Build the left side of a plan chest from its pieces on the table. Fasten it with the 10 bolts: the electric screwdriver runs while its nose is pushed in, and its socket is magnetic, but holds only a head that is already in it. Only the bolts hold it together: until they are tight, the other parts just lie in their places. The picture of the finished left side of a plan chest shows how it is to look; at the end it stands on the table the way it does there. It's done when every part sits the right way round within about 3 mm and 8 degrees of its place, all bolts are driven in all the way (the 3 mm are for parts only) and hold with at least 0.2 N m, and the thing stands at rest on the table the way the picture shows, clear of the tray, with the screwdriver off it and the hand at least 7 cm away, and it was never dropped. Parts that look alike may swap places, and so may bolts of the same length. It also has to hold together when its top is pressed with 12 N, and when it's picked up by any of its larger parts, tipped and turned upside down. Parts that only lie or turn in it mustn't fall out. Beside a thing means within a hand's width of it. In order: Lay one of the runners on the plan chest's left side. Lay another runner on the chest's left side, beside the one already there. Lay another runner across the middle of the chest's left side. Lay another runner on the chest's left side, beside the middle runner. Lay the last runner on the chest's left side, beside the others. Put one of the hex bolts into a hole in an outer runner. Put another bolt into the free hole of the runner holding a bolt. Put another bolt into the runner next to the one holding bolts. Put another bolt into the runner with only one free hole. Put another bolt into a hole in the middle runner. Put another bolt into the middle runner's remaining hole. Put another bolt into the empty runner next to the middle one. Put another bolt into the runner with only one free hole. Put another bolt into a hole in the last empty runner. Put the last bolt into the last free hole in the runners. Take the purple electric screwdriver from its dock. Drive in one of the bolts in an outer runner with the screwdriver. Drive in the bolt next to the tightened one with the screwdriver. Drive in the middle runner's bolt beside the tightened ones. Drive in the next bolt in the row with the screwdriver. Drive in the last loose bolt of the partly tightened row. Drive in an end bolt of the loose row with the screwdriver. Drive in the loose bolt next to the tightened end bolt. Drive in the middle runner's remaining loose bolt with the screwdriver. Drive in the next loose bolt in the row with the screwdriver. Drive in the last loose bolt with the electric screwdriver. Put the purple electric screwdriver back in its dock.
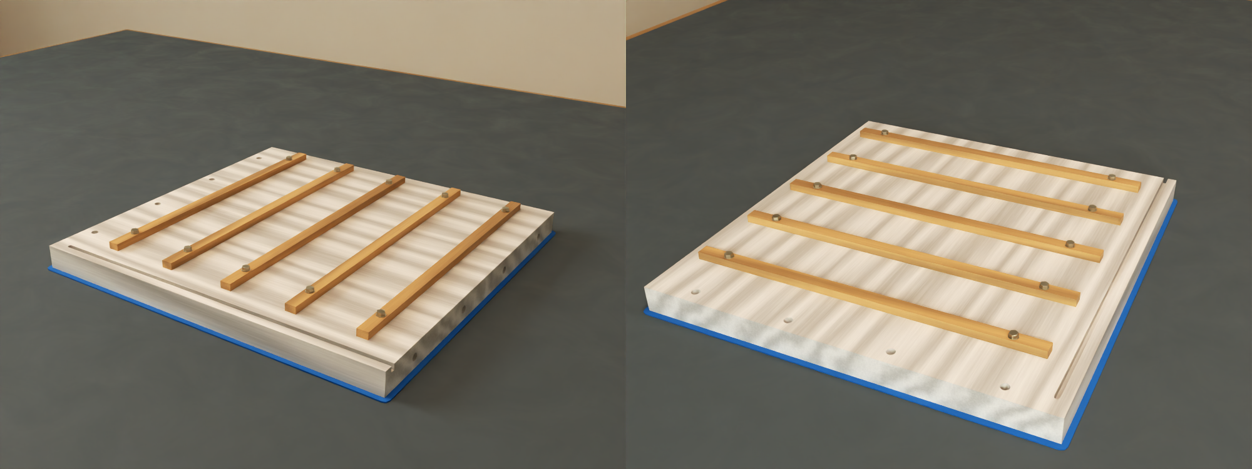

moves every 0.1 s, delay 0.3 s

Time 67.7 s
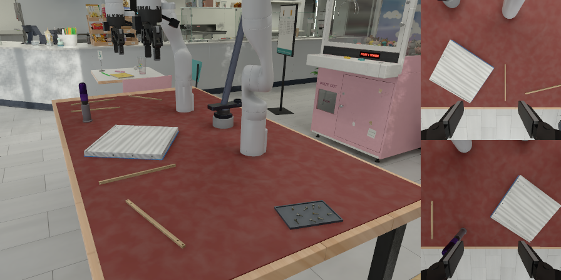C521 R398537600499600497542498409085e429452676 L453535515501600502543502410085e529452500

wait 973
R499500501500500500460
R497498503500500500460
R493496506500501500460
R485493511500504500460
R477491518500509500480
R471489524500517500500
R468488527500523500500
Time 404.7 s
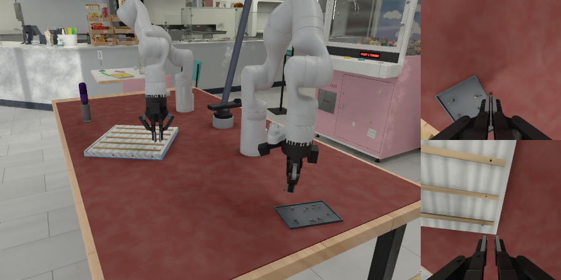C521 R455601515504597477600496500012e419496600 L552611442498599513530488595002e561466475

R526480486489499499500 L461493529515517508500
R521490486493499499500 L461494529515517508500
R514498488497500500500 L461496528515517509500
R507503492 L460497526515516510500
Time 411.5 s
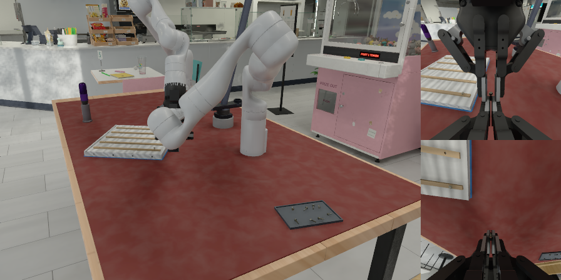C521 R472590504504590456600496502006e431487602 L471598506494541591600505505002e534513434

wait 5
Re504498500
hold
hold
hold
hold
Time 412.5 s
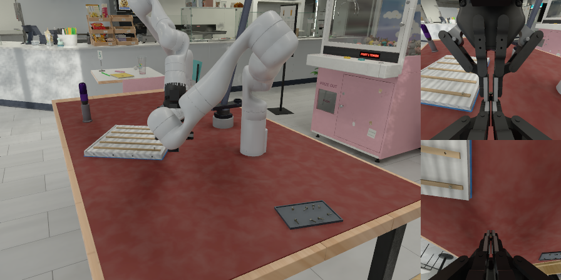C521 R472590504504590456600496502006e431486602 L471598507494541591600505505002e534513434

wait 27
L500500500500500500514
L500500500500500500505
hold
R500500499
hold
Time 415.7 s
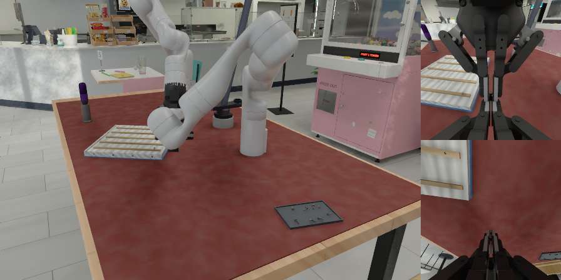C521 R472590504504590456600496502006e432486602 L471598507494541591600505505016e534513434

hold
hold
R499500503 L500499497
R497499506 L501498493
R487499509 L509499484500499499503
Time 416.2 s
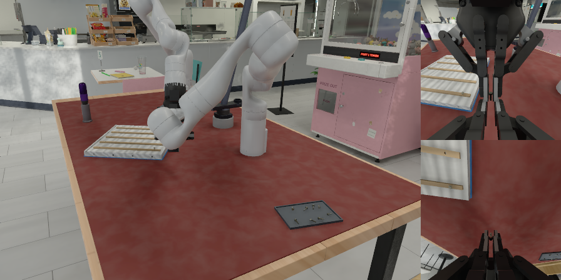C521 R472590504504590456600496502006e432486602 L471598506494541591600505505011e534513434

R475499510501501500500 L518501476499498497503
R464504511503504499500 L524502474498494489503
R458506512505506498500 L524502479497491480496
R452508512506508498500 L521502482495488475500
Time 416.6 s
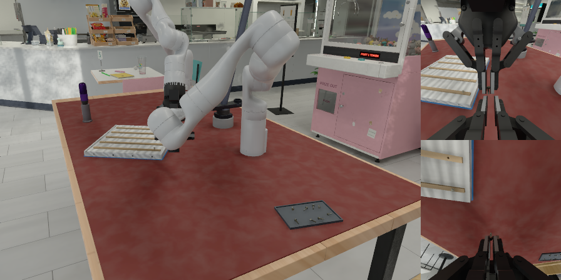C521 R470589506504590456600497502006e431485604 L473597503494541591600504505011e535513434

R448509511506509498500 L517502485495486473500
R448509510506510498500 L515502487495485473500
R449508509506510498500 L515501489495485474500
R450508509507509499500 L515501489495485475500
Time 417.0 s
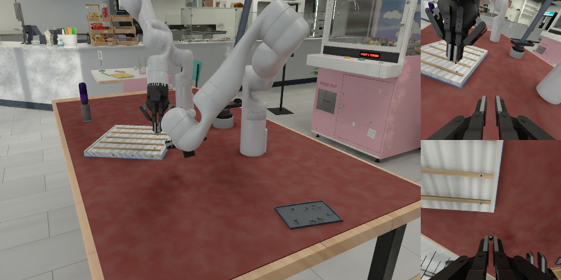C521 R452592511502592461600495493006e421486608 L482598494493546588596480518012e539505437

R451509510507509500500 L515502489495484475500
R451510510506510500500 L515502489495483476500
R451512510506510500500 L514501489495483476500
R450512509506510500500 L514502488495482476500
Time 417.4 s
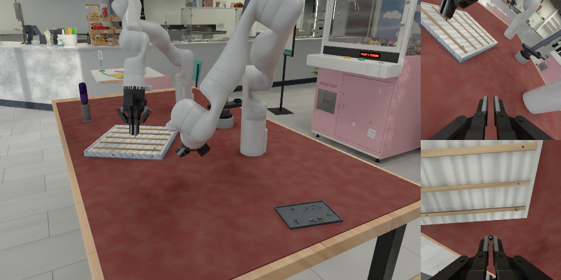C521 R427596515499596471597494477006e409491611 L489599488493556582571445543010e536492445

R452513508505509500500 L514503488494482477500
R459512506504506500500 L515503489494481478500
R468512505502503500500 L515502489495481478500
R482511503 L516502488495480478500
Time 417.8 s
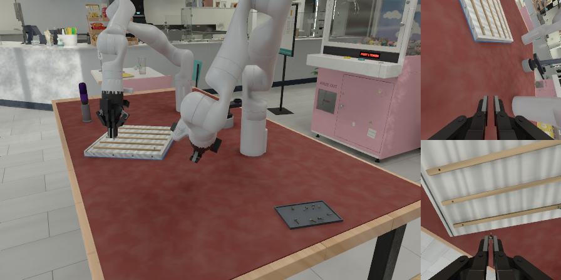C521 R405602519496598480593496463006e403498611 L494600483494564576534430562010e532485451

R492509501 L515501489495480479500
R499505500500500501500 L516501489494479479500
L516502490494479480500
L516503489495478480500
